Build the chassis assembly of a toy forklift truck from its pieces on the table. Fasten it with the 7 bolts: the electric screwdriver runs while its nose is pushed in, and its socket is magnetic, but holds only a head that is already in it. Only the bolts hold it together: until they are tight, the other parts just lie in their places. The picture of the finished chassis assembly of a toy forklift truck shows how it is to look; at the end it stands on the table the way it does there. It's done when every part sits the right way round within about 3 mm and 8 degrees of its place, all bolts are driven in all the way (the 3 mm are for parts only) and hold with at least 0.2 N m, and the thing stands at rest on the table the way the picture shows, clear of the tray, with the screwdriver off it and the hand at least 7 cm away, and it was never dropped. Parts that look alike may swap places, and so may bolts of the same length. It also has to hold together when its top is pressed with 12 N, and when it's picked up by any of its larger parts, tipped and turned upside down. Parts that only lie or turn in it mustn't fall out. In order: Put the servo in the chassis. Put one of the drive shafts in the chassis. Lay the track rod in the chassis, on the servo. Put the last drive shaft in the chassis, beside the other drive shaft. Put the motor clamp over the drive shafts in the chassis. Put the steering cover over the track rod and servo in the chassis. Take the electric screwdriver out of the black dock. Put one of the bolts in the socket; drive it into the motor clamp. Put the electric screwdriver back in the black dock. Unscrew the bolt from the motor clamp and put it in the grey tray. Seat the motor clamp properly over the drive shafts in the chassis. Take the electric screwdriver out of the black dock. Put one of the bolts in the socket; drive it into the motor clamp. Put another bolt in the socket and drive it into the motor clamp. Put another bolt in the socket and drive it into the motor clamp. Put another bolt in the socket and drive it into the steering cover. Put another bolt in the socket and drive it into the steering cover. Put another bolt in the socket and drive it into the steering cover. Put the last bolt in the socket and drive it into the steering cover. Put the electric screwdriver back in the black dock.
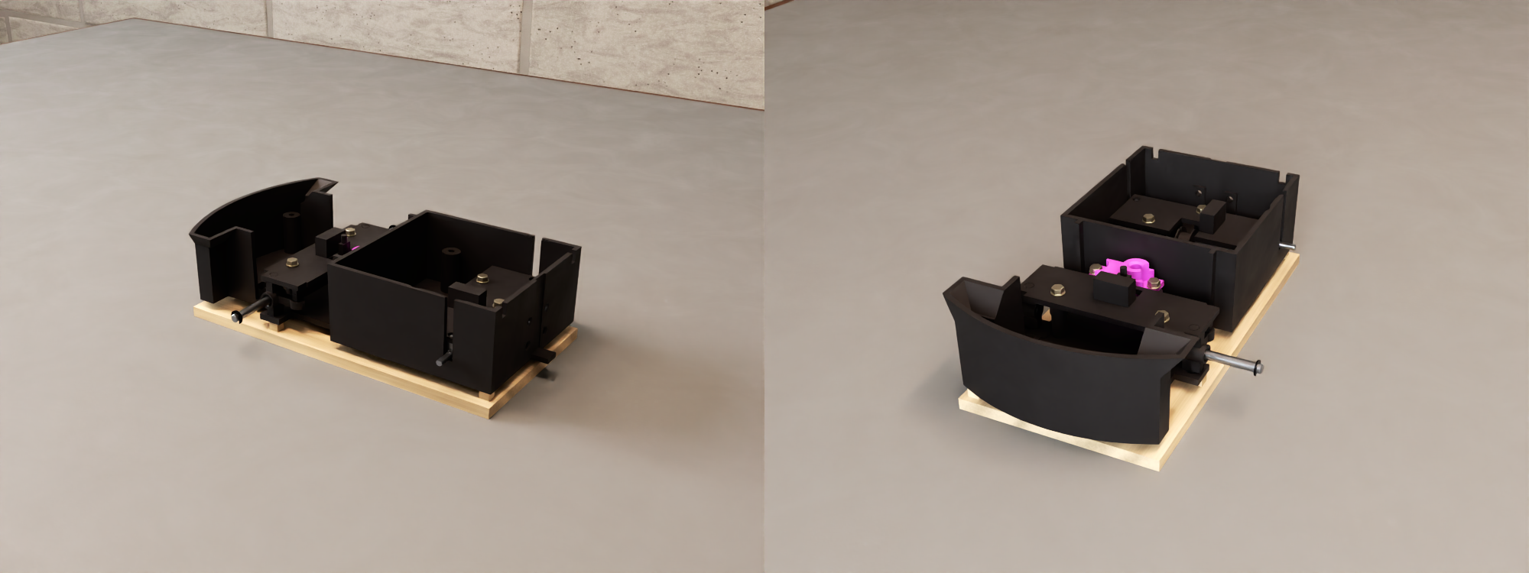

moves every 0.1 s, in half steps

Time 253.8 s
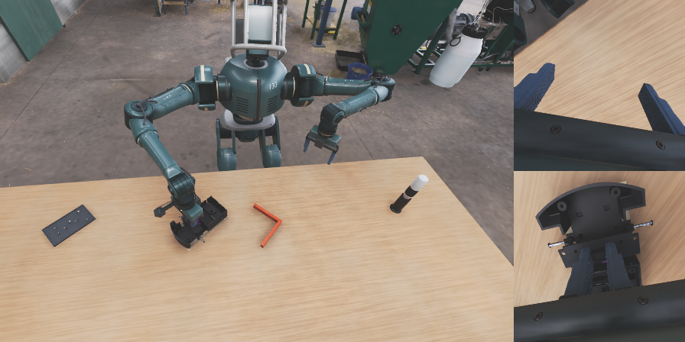C549 R448702358500600499426500568017e403631416 L568682430500600500582500442102e628626475

R501514502
R500510500
R499506498
R499506498
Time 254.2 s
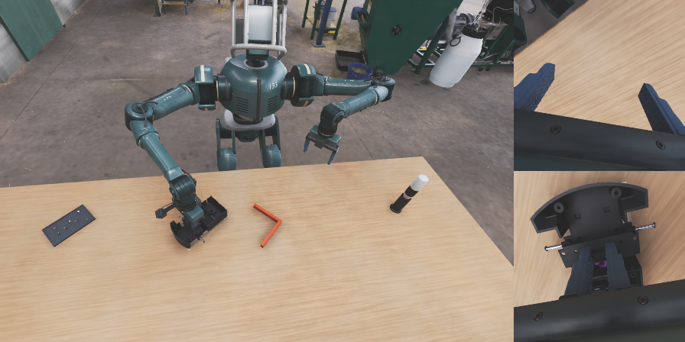C549 R448704358499600499427500568017e403632416 L568682430500600500582500442102e628626475

R500508500
R498508501
R498506501
R500506500
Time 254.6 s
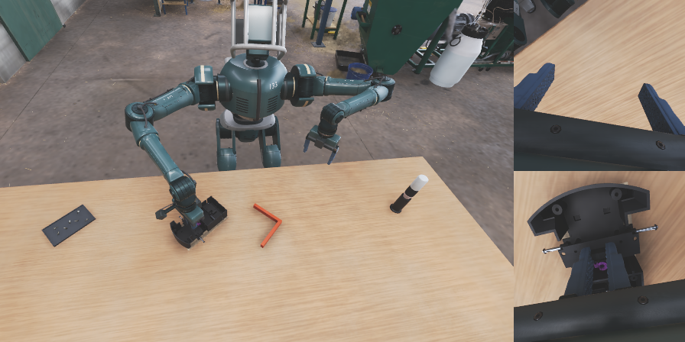C549 R448706358499600499426500568017e403633416 L568682430500600500582500442102e628626475

R500506500
R502504499
R501502497
hold
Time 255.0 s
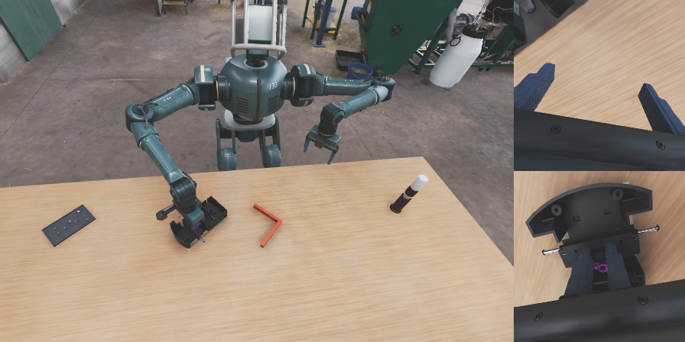C549 R448707357499600499427500568017e404633416 L568682430500600500582500442102e628626475

hold
R501500502
R502500504
R499500503
